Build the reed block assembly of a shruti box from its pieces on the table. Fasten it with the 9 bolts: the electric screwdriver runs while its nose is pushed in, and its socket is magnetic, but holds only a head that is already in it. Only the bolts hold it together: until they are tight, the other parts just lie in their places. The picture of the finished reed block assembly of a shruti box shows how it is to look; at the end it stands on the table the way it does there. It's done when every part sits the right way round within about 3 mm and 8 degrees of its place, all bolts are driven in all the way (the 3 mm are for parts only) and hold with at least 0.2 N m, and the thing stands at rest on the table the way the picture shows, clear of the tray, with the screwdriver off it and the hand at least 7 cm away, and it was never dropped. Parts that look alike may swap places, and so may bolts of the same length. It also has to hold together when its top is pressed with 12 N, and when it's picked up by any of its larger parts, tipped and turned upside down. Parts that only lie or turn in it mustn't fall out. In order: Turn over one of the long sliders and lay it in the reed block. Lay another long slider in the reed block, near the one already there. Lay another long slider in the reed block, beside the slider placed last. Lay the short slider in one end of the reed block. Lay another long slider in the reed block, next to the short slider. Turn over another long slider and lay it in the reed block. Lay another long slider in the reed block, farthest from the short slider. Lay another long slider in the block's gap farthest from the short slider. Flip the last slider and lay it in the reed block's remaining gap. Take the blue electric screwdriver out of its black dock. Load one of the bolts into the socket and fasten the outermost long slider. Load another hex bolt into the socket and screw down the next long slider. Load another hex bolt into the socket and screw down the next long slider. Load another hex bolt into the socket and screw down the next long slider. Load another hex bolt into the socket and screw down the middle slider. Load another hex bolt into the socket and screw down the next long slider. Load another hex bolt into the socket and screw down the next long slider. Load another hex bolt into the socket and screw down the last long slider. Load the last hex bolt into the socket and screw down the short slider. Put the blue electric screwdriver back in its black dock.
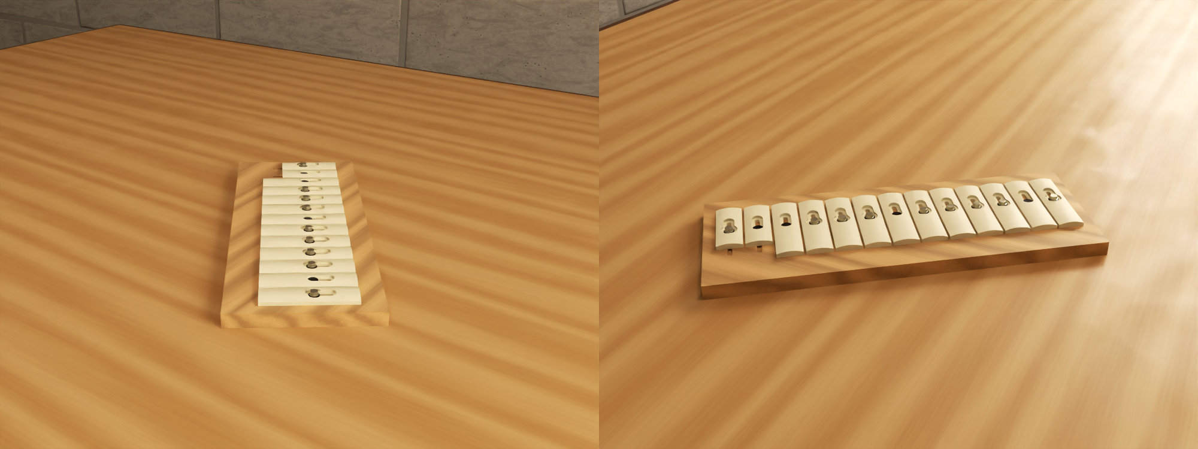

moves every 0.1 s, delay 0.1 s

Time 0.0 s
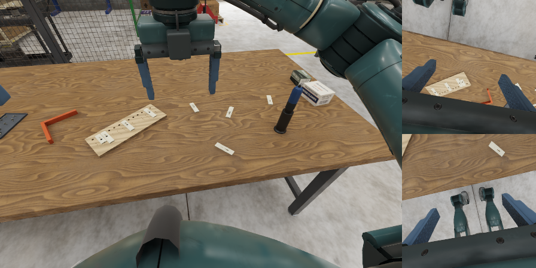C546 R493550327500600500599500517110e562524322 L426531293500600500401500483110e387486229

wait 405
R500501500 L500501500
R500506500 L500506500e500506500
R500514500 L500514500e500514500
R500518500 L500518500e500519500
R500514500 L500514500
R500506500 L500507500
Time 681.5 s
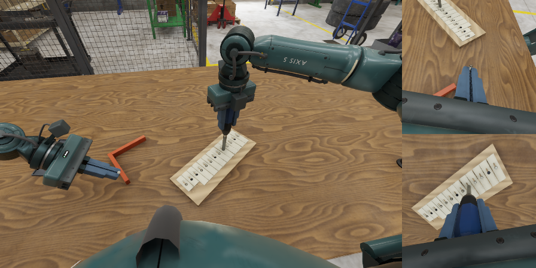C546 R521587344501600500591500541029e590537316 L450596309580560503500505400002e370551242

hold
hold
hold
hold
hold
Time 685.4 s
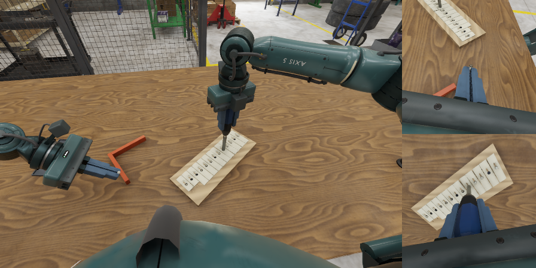C546 R521588344500600499591500541029e590537316 L450596309580560503500505400002e370551242

R504498502499500505500
R509499504497500509500
R513500506495501514500
R515501507494500516500
R517502507493500517500
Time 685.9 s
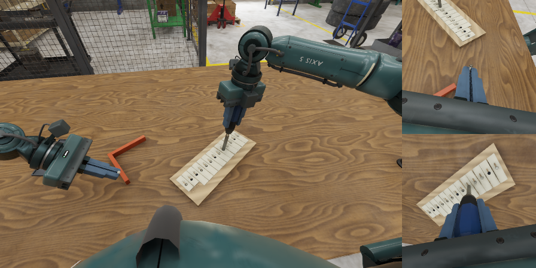C546 R525588346482598492589520541029e599540311 L450596309580560503500505400002e370551242

R517503507493500516500
R514502506494500513500
R511501505496500511500
R509497504497500508500
R507495503498500506500
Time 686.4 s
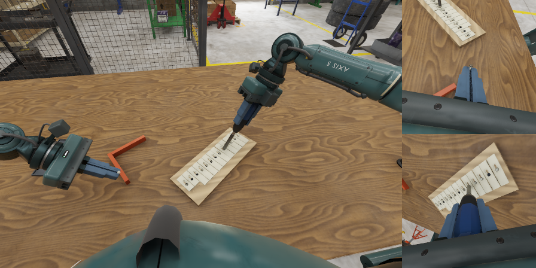C546 R532589349460590483582544537029e607545305 L450596309580560503500505400002e370551242

R504495501498500503500
R502497501
hold
hold
hold
hold
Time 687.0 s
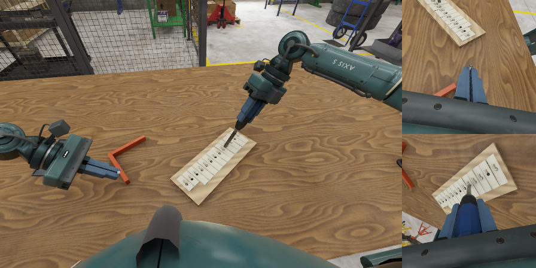C546 R533587350457588481580547537029e608545305 L450597309580560503500505400002e370551242

R500499500
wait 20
R500498500
R495490497
R487479494501500500500
R480468490503501500500e496486505
R475461487503501500500
R470460482503501500500
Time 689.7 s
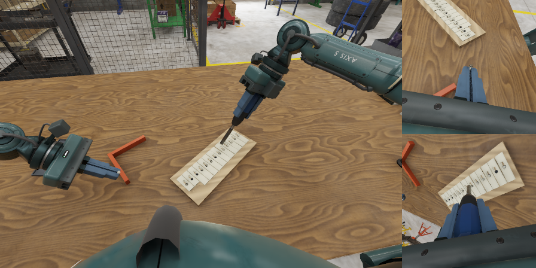C546 R526574346457589484581545537029e606539306 L450595309580560503500505400002e370550242

R465465478503500500500
R460474475503500500500
R455481474503501500500e478486514
R453488473503501501500
R453494473503500501500
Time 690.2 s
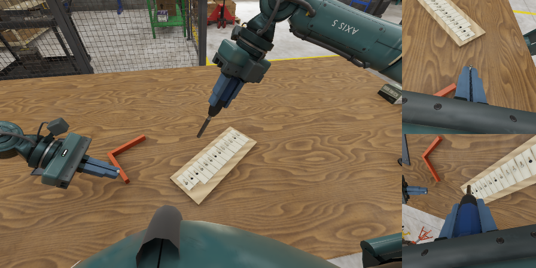C546 R507563334458590490582543539029e596533313 L450596309580560503500505400002e370550242

R453498474503500500500
R454498475503501500500e465489514
R454499475503501500500
R455500475503501500500
R454502474503501500500
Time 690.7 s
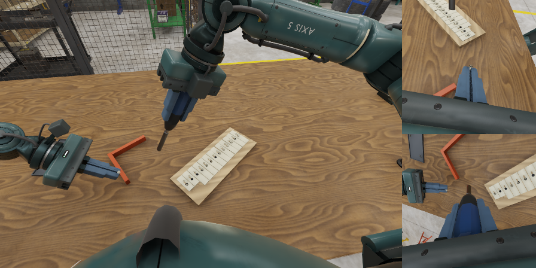C546 R482562320458591495582540540029e576528320 L450596309580560503500505400002e370551242

R456502474503500501500
R467502479502500501500e467491502
R481502488
R492500496
hold
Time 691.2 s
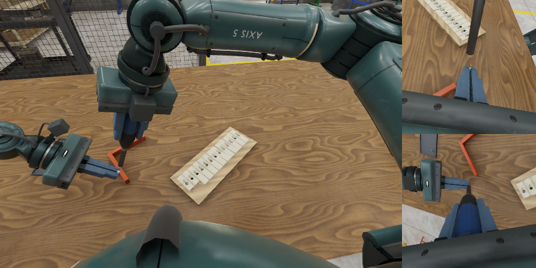C546 R465563310458591499583539541029e562524322 L450596309580560503500505400002e370550242

hold
R500499501501500500500
hold
hold
hold
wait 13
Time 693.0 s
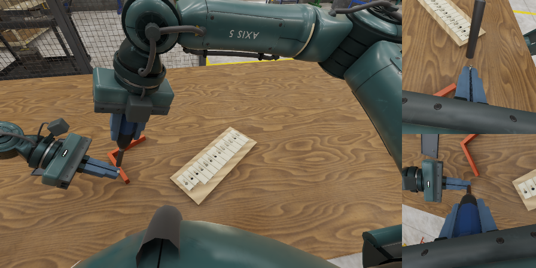C546 R464563310458591499583539541029e561524322 L450596309580560503500505400002e370550242

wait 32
L500498500
L500496502
L500494503
L500493504
L501493503
L502494501
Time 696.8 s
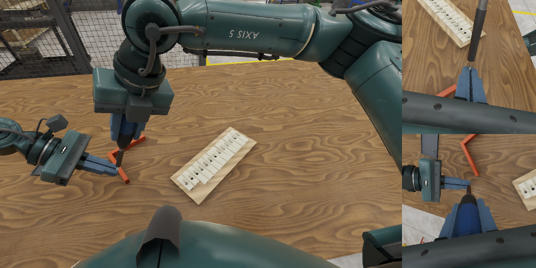C546 R464563310458591499583539541029e561524322 L450593310580560503500505400002e370550243

L502496499
L502497498
L501497499
L499497501
L499498503
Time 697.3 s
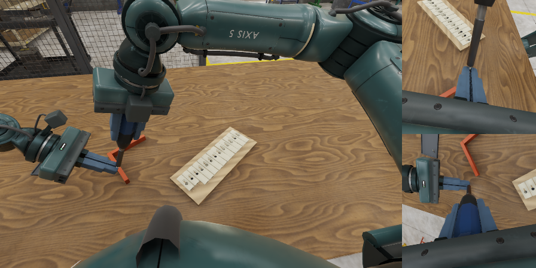C546 R464563310458591499582539541029e561524322 L451591310580560503500505400002e370550243

R500501499 L502500503
L503500500
L501499497
hold
L499498501
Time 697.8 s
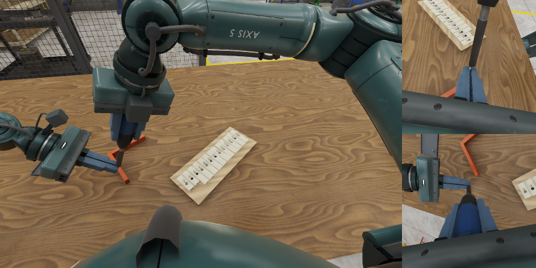C546 R464563310458591499582539541029e561524322 L451591310580560503500505400002e370550243

L500498503
L502499501
L503499500
L502497499500500499500
L502495499
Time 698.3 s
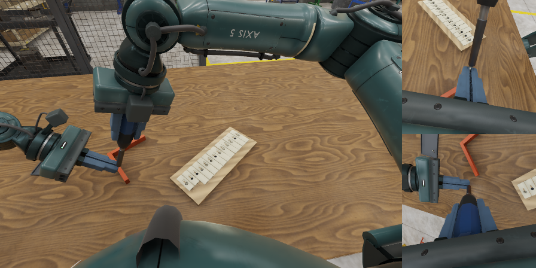C546 R465563310458591500583538541029e561524322 L451591310580560503500505400002e371550244

L502494499
L503494500
L502494500
hold
L502496501
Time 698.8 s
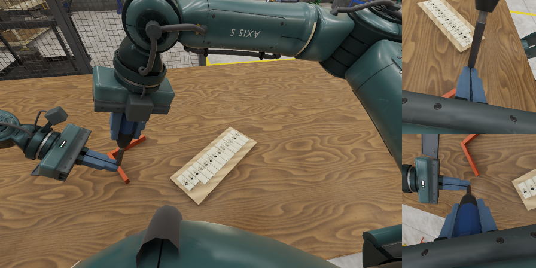C546 R464562310458591499582539541029e562524322 L452590310580560503500504400002e370549244

L501498501
L500500500
L499501500
L499501500
hold
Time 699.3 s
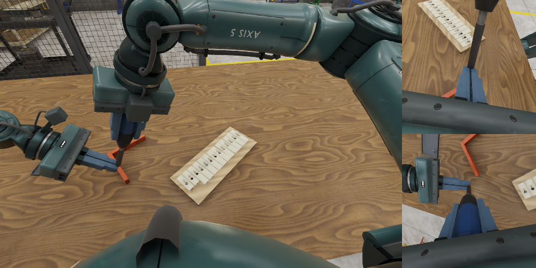C546 R464562310458591500582539541029e561524322 L452590310580560503500505400001e371550244

L500500499
hold
R500500500
hold
hold
hold
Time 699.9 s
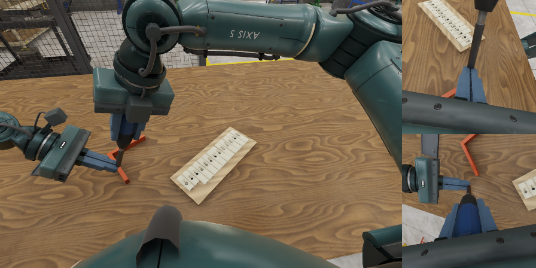C546 R464563310458591499582539541029e561524322 L452590310580560503500505400001e370550243

hold
hold
hold
hold
hold
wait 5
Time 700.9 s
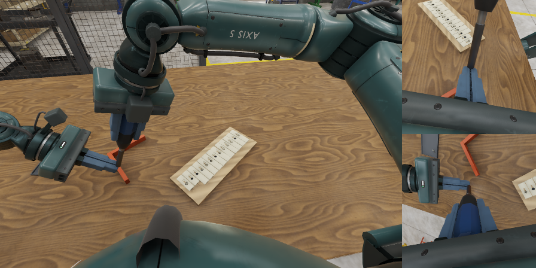C546 R464563310458591499582539541029e561524322 L452590310580560503500505400001e370550243

hold
hold
hold
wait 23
L500500500500500500515
L500500500500500500507
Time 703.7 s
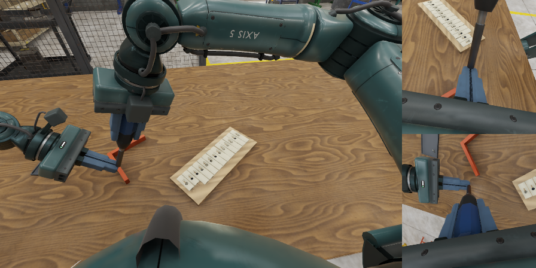C546 R464563310458591499583539541029e561524322 L452590310580560503500505400008e370550243

hold
hold
R500498500 L497500500
R502496500 L491499500
R511498505500500498500 L481496502e497493494
R527506516500500494500 L469490506500500500505
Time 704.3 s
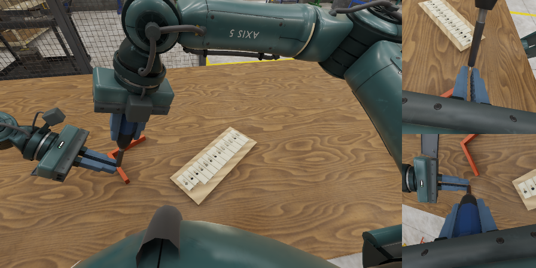C546 R466562311459591499583538541029e563523322 L448589310580560503500505400008e370548242

R541512525500500490500 L464488509496497502500
R547514527500500489500 L468494509488491506500
R547513526500500489500e527499496 L474500508481484509497
R547512526500500488500 L476502507478481511500
R546512527500500488500 L476502507478479512500
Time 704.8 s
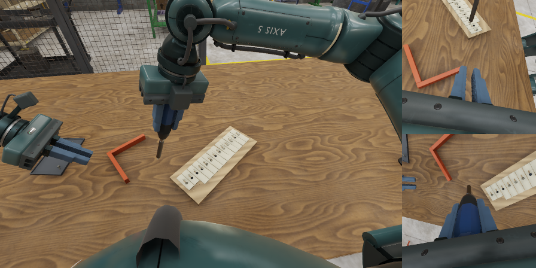C546 R489570325477597499589521541029e577526320 L431588314573569503520482404009e369544241

R546514527500500488500 L477503508479478512500
R546513528500500489500 L477502508480477512500
R546514528501500489500 L477502506481476512500
R539513524501500490500 L476503505482475512500
R526508516500500493500 L476505505483474512500
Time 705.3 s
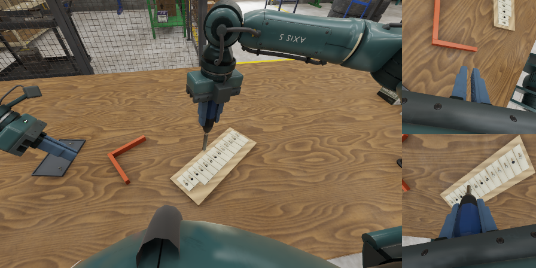C546 R511577338495600500591504541029e586528317 L420589318557582502559461429009e370542244

R513503508 L476508506484473513500
R505501503 L478510506486473513500
R501500501501500499500 L479513505487472512500
L480515505488472512500
L481517505490471512500
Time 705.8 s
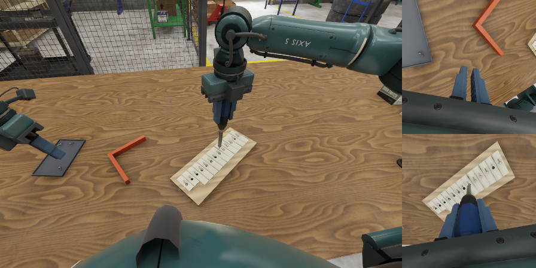C546 R517579341500600500591500541029e587528317 L408594320536593501591465479009e371540247

L483518505491471512500
L484518504492470512500
L484519503494470513500
L483519503496470513500
L483518504497470512500
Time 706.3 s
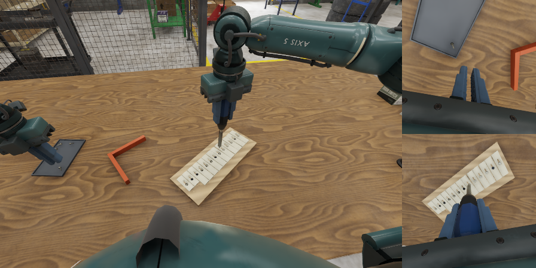C546 R516579341500600500591500541029e587528317 L398605323512599501591489539009e372541251

L486515504498474510500
L491510502499482507500
L495504501499491504500
L498501501
L500500501500499501500
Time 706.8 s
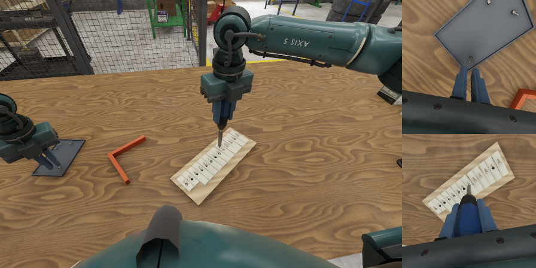C546 R516579341500600500591500541029e587528317 L394609324500600500577500563009e373542253

hold
hold
hold
hold
hold
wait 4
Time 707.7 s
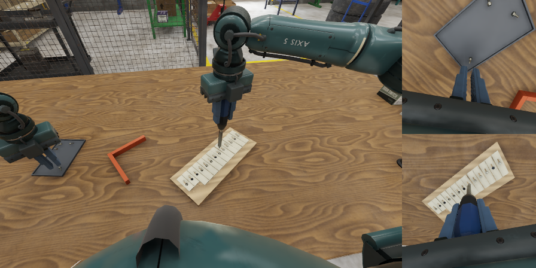C546 R516579341500600500591500541029e587528317 L394609324500600500577500564009e373542253

hold
hold
hold
hold
hold
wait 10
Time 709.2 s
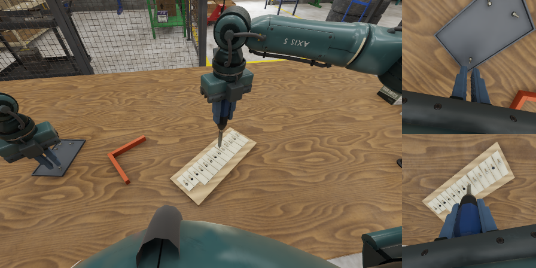C546 R516579341500600500591500541029e587528317 L394609324500600500577500564009e373542253

hold
hold
hold
hold
hold
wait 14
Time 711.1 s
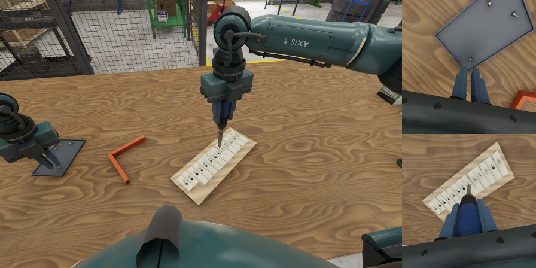C546 R516579341500600500591500541029e587528317 L394609324500600500577500564009e373542253

hold
hold
hold
hold
hold
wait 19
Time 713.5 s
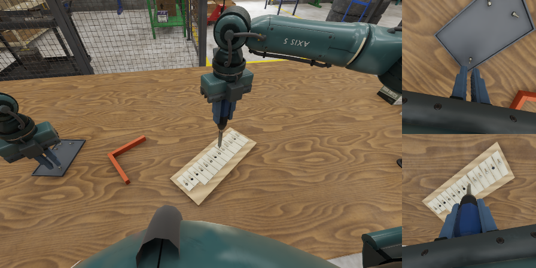C546 R516579341500600500591500541029e587528317 L394609324500600500577500564009e373542253

hold
hold
hold
hold
hold
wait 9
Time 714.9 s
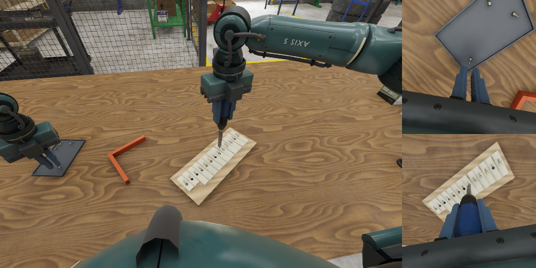C546 R516579341500600500591500541029e587528317 L394609324500600500577500564009e373542253

hold
hold
hold
hold
hold
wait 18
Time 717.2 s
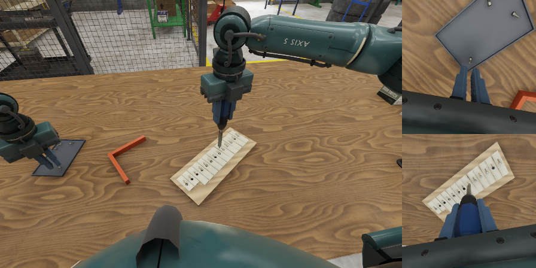C546 R516579341500600500591500541029e587528317 L394609324500600500577500564009e373542253

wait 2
L500500500500500500503
R501502499 L500503500500499500503
R502506497 L501507499500497499495
R501509497 L500511500500496499500
R500510498 L499513501500497500500
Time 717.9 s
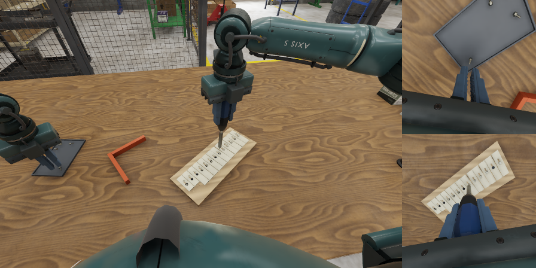C546 R517581340500600500591500541029e588530316 L394611324501600500575500566004e373543253

R500508499 L500512501
R501506500 L500509500
R500503500 L500506500
R499503501 L500504500
R499502500
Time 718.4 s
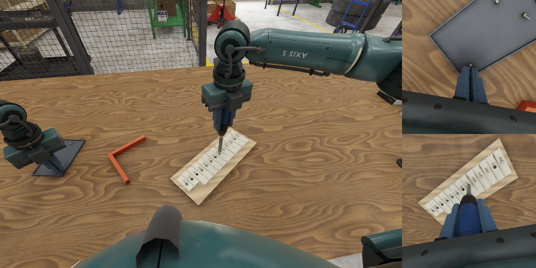C546 R517585340500600500591500541029e588531317 L394617324500600500574500567004e373545254

R500501497 L500500500500499500500
R501500497 L499500501
R503500501 L498500502500500500500
R501501502 L497500503
R498501501 L496500504
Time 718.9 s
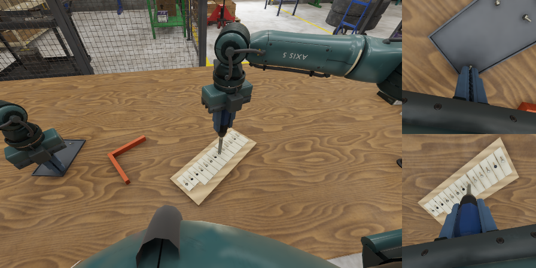C546 R517585340500600500591500541028e589532316 L393617325500600500574500568004e373545255

R498500499500500500500 L496500505
R501498498 L496500504
R502499499 L497500503
R500499503 L497500502
R498500502e498496500
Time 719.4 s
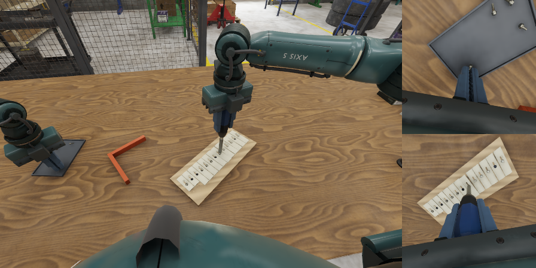C546 R517585340500600500591500541029e589532317 L391617327500600500574500567004e374545256

R498499498 Le500497501
R499499497
R500499500 L502499499
R501502501
L500500499500500500506
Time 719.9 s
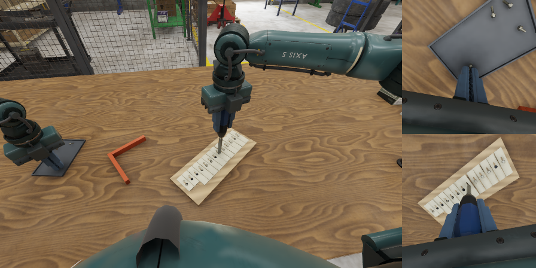C546 R517586340500600500591500541029e588530316 L392617327500600500574500567004e374544256

R500500500
hold
hold
hold
L500501500
L500503500
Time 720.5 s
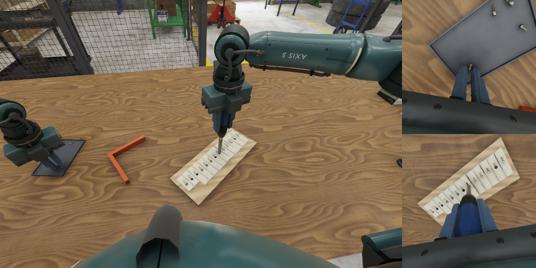C546 R517586340500600500591500541029e588530316 L391617327500600500574500568009e374544256

hold
L501502500
hold
L500501500
L500500500500500500491
hold
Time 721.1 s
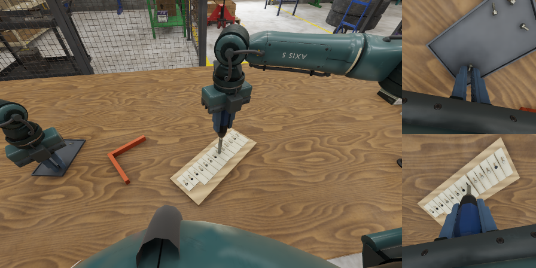C546 R517586340500600500591500541029e588530316 L392618327500600500574500567008e374545256

hold
hold
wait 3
L500498500
L499495500
L499489500
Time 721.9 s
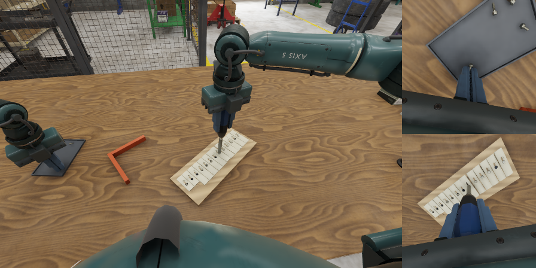C546 R517586340500600500591500541029e588530316 L392617327500600500574500567002e374544256

L500485500
L501487500
L501492500
hold
L500499500
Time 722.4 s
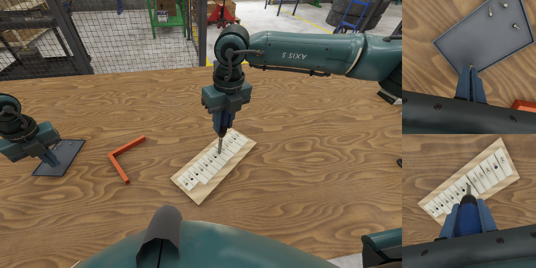C546 R517586340500600500591500541029e588530316 L392612327500600500574500568002e373543255

hold
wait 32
L503494499500502499500
R501500501 L508487497500505498500
L514485495501512495500
R501500501 L519489493501520492500
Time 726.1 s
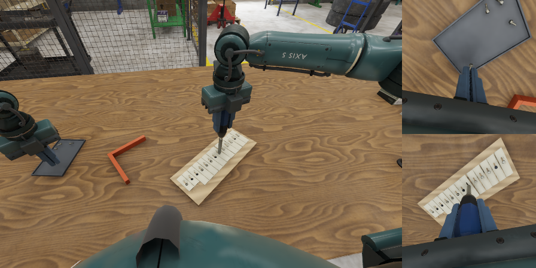C546 R517586340500600500591500541029e589530316 L395607326504600500579497561002e373542254

R500500500 L522492492502525490500
R499501500 L524495492503527489500
L524496493504527488500
R498500499 L523497493505527488500
L523497493507526489500
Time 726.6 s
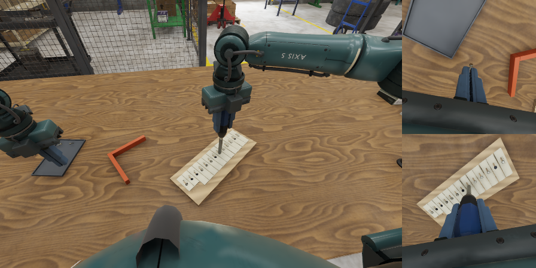C546 R517586340501600500591500541029e588530317 L406605322522598500595479521002e372543251

R498500498 L524497493508526489500
L524497492509525489500
R500500500 L523497492510525489500
L523498492511525489500
R501501501 L524497492511525489500e498501495
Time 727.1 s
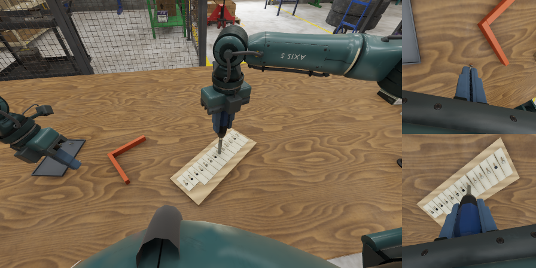C546 R517586340501600500591499541029e588530317 L418603318541591501588461471002e371545247

R501501501 L524497492513524489500
R501500501 L523496493514523489500
L524496492514523489500
R499501500 L524496492515522489500
L524496493517521489500
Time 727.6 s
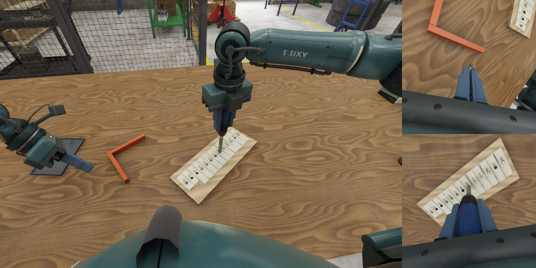C546 R517585340500600500591500541029e588530316 L431600314558581501557460429002e370545245

R499502499 L523495493518521489500
L523495493518521489500
L522495493519520490500
L522495493520518490500
L521494492520517489500
